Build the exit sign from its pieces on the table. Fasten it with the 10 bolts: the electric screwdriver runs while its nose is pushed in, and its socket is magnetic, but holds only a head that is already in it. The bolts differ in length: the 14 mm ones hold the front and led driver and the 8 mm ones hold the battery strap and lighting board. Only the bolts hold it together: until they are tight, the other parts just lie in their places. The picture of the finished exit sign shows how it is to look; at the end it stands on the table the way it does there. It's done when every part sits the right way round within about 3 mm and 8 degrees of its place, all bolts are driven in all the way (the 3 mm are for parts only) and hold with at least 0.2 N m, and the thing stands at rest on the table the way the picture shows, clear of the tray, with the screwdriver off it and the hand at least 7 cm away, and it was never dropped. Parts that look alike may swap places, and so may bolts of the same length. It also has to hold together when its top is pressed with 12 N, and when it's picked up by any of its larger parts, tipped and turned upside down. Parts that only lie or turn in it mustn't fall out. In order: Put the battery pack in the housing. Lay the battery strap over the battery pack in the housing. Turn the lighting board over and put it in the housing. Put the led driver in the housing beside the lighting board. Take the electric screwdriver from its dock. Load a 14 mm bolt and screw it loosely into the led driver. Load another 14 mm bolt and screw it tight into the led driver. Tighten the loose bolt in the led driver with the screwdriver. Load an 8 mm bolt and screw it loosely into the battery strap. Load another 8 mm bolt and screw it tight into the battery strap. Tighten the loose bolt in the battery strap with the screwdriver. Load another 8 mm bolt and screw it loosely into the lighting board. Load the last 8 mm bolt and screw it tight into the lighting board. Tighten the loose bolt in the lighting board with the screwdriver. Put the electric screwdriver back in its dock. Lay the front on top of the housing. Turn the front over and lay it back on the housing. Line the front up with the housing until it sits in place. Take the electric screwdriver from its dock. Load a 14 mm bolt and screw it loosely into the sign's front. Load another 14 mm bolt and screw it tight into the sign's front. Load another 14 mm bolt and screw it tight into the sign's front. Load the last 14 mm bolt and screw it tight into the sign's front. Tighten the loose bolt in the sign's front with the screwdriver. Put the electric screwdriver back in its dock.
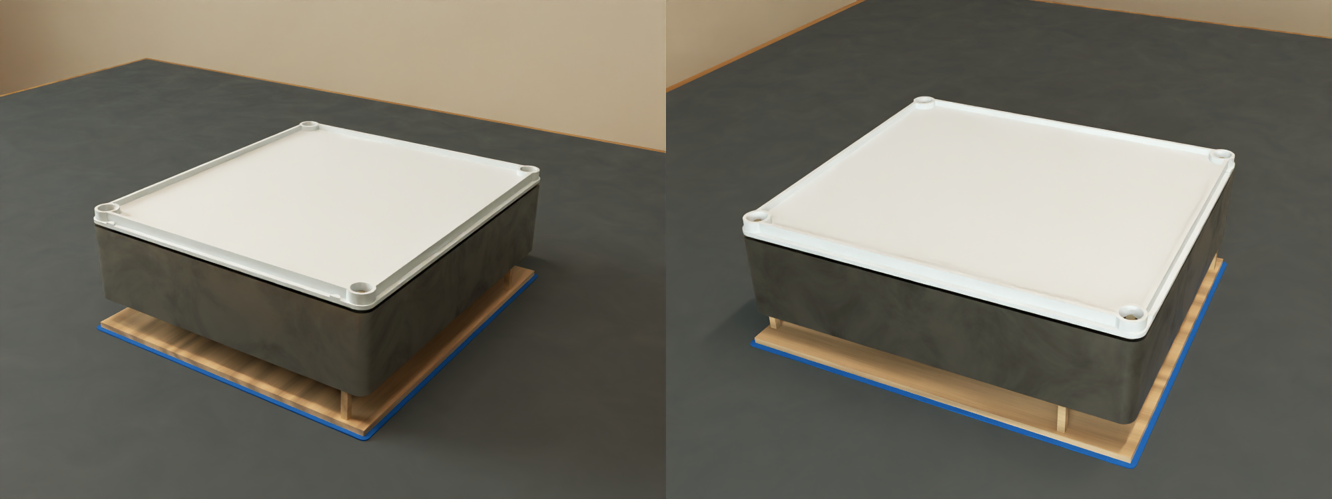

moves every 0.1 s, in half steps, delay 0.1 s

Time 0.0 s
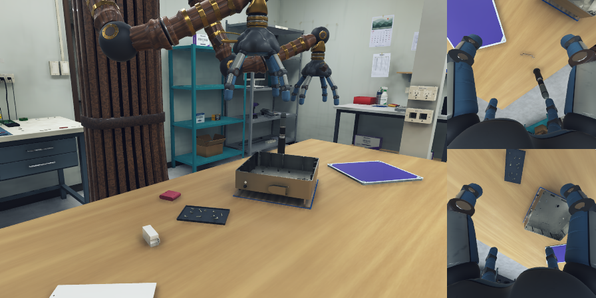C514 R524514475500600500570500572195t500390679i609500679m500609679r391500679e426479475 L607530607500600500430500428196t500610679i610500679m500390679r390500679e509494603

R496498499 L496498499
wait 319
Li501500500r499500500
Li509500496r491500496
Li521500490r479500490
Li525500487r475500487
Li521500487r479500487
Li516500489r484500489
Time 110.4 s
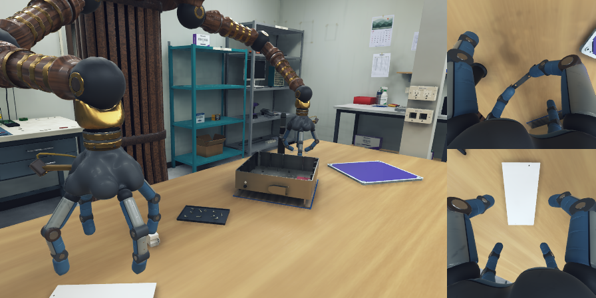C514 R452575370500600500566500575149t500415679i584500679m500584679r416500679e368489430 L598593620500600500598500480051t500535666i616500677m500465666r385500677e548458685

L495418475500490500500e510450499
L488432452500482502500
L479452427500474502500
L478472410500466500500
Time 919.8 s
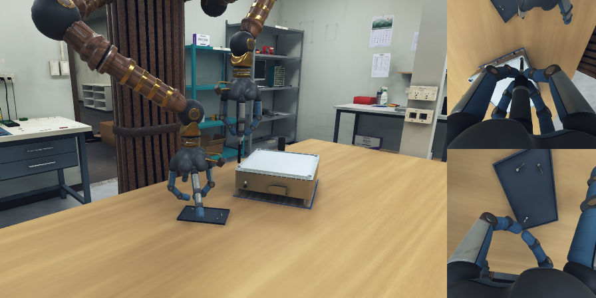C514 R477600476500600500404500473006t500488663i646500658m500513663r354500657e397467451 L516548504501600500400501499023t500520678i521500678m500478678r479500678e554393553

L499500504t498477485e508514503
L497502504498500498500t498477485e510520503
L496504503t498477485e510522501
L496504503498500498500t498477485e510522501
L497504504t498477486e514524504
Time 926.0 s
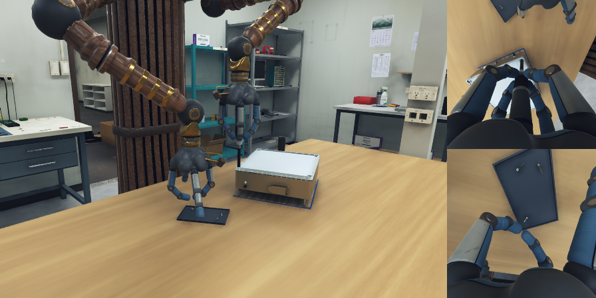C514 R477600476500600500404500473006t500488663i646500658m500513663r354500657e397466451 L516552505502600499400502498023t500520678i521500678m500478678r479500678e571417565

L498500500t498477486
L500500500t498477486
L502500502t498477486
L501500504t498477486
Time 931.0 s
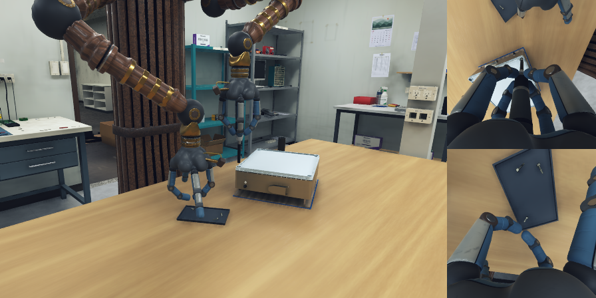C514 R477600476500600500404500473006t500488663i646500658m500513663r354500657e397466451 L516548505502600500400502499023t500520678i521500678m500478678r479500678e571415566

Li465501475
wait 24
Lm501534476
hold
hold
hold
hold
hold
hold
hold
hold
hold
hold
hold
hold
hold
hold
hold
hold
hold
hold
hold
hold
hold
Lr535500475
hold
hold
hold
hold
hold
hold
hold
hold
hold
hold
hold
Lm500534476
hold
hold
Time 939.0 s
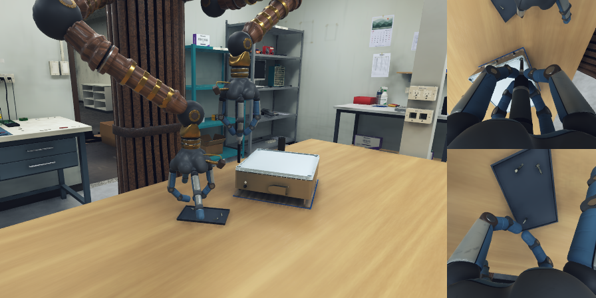C514 R477601475500600500404500473006t500488663i646500658m500513663r354500657e398467451 L516548505502600499400502499023t500520678i521500678m500478678r479500678e571414566

R501520492e520504501
R501516496
R498510498
R498506502
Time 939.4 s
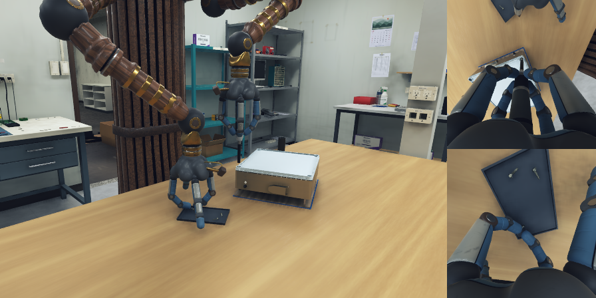C514 R478606473500600500404500474006t500488663i646500658m500513663r354500657e402467451 L516548505502600500400502499023t500520678i521500678m500478678r479500678e571415566

R498504502
R499502504
hold
hold
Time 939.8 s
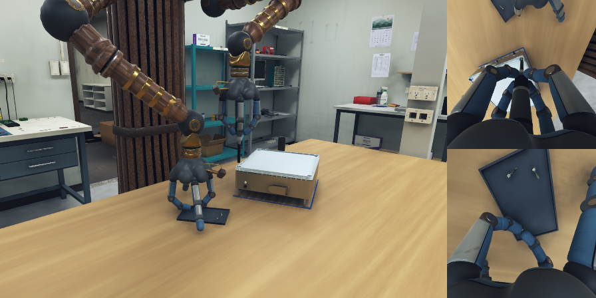C514 R477607473500600500404500474005t500488663i646500658m501513662r354500657e402468451 L516548505502600499400502499023t500520678i521500678m500478678r479500678e571414566

Rt500499500m499500501
hold
Rt500499501m499501502
R500500502500502500500t500499501
Rt500501501m499499502
Rt500505500m500496500
Rm500495500
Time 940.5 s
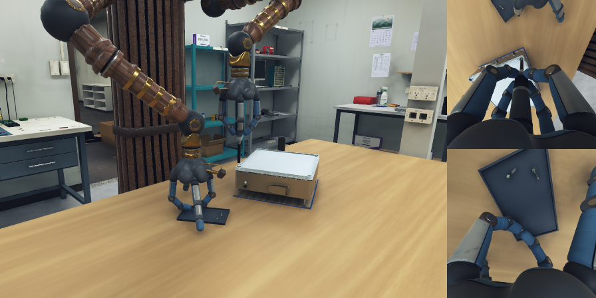C514 R477607473500600500403500474005t500487663i646500658m500512663r354500657e402468452 L516548505502600499400502499023t500520678i521500678m500478678r479500678e571415566

Rt500505500m500495500
Rt500501499i499500501m500498498r501500501
R499500504i494500505m500498498r503500503
R499498504i493500506r504500504
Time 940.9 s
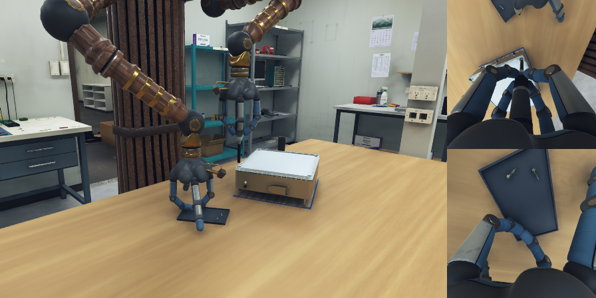C514 R477607473500600500403500474000t500492663i645500658m500508663r354500657e402468452 L516548505502600499400502499023t500520678i521500678m500478678r479500678e571415566

R500490502t500502499i493500506m500497498r506500505
R500484502i493500505r507500506
R501482504i496500503r508500506
R501486504i497500502r507500505
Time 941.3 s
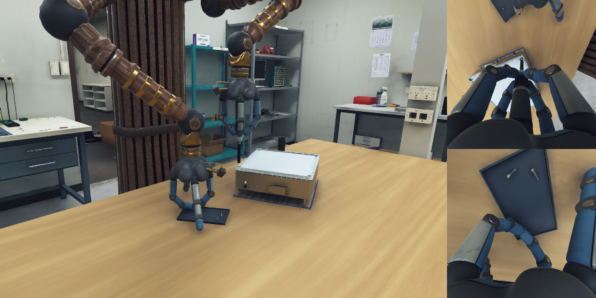C514 R477606473500600500403500474000t500492662i637500665m500507662r360500663e402467451 L516548505502600500400502499023t500520678i521500678m500478678r479500678e571415566

R500492502i496500502r506500504
R500496502r504500503
Ri497500502
hold
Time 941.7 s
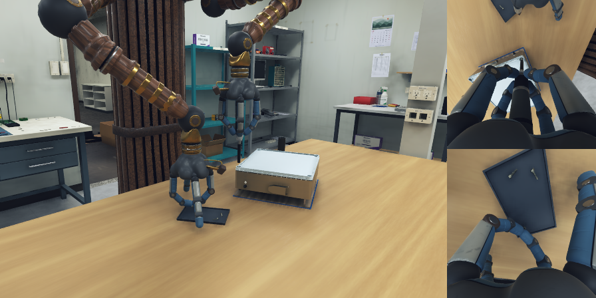C514 R478604473500600500403500474000t500493662i632500668m500507662r368500668e401466451 L516548505502600499400502499023t500520678i521500678m500478678r479500678e571414566

Lm501534476
hold
hold
hold
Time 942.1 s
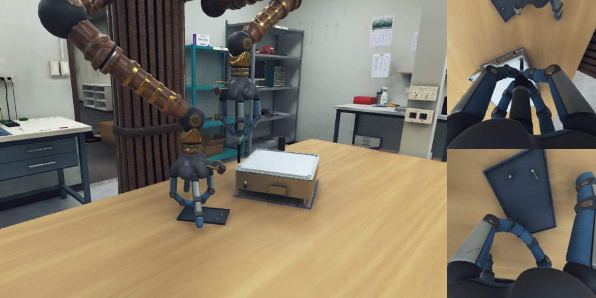C514 R478604473500600500403500474000t500493662i631500669m500507662r369500669e401466451 L516548505502600500400502499023t500520678i521500678m500478678r479500678e571414566

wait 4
Li465500475
hold
hold
Rm500498499
hold
hold
hold
R500496502
R500494502
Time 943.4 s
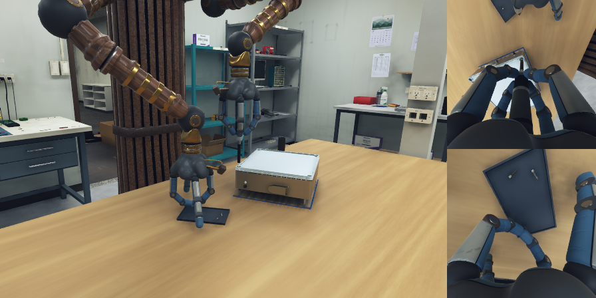C514 R478604473500600500403500474000t500493662i631500669m500507662r369500669e401466451 L516548505502600500400502499023t500520678i521500678m500478678r479500678e571414566

R500482502
R500466500
R500450500500502500500 Lr535500475
R500438502502508500500
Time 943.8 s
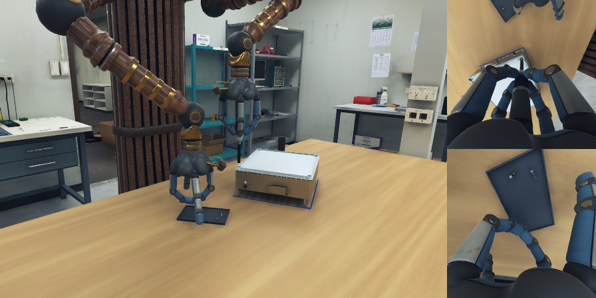C514 R478600473500600500403500475000t500493662i631500669m500507662r369500669e401463450 L516548505502600500400502499023t500520678i521500678m500478678r479500678e571414566

R501438506506518501500
R503450506510528499500
R507462509514538500500
R507472509516548500500
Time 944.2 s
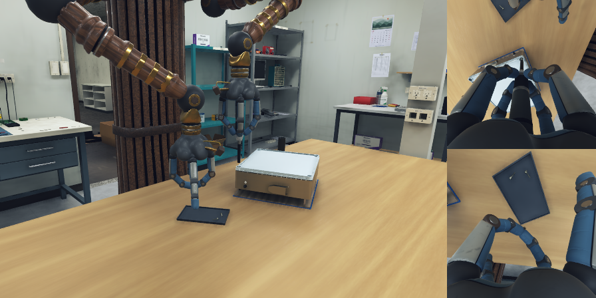C514 R478588473501600504401501487000t500493662i631500669m500507662r369500669e395457447 L516548505502600500400502499023t500520678i521500678m500478678r479500678e571415566

R507478511516554498500
R507480511516556498500
R507482511518554498500
R507486511518554498500
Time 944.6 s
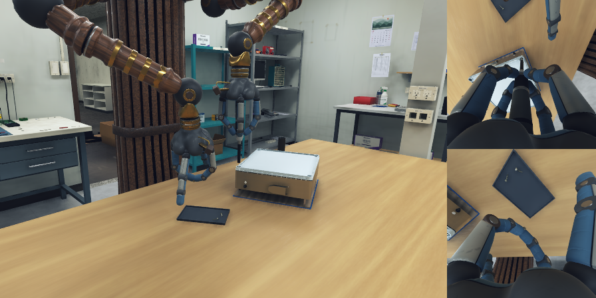C514 R480583475506599515404501527000t500493662i631500669m500507662r369500669e387461450 L516548505502600500400502499023t500520678i521500678m500478678r479500678e571415566

R507486511520556501500
R505484511520556503500
R505484511520554503500e471524518
R507484511522554503500
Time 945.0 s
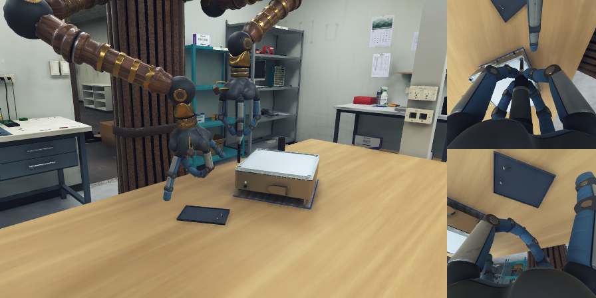C514 R482579477514596526424493565000t500493662i631500669m500507662r369500669e378467455 L516548505502600499400502499023t500520678i521500678m500478678r479500678e572414566

R509484509524554505500
R507486507523552507500
R507486509525550509500
R507484509527550510500
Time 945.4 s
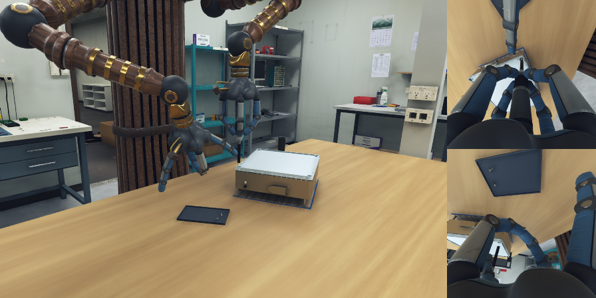C514 R484576479523591535457477588000t500493662i631500669m500507662r369500669e371472459 L516548505502600499400502499023t500520678i521500678m500478678r479500678e572415566

R507486511529550510500e487522521
R507484511529550512500
R507484511530548514500 L501494504500496502500
R507486509530546514500 L503490508499490506500
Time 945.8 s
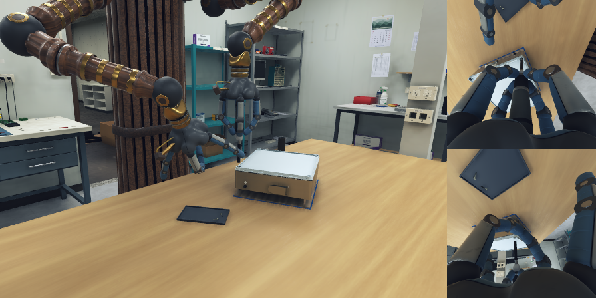C514 R486573481531585543496456590000t500493662i631500669m500507662r369500669e367477464 L516548505502600499400502499023t500520678i521500678m500478678r479500678e572414566

R509486509532546514500 L504486513496478512500
R509486511534544515500e496520516 L506480517495466520500
R507486511534542517500 L510476519495458524500
R507486511534542519500 L511476522495454526500
